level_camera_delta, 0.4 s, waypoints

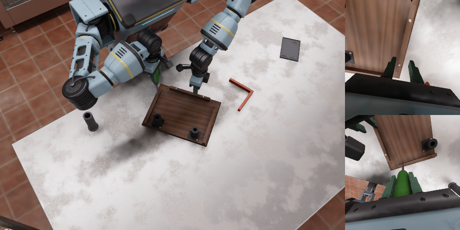R -62 1014 749, 8 100 -1, -42 2 -91, 33. L 121 1114 756, 1 100 0, 35 0 94, 34. Base. Camera 1961, 1 88 48, 100 -1 0

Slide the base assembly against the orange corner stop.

R501499500501500499467 L500500500 B500500500
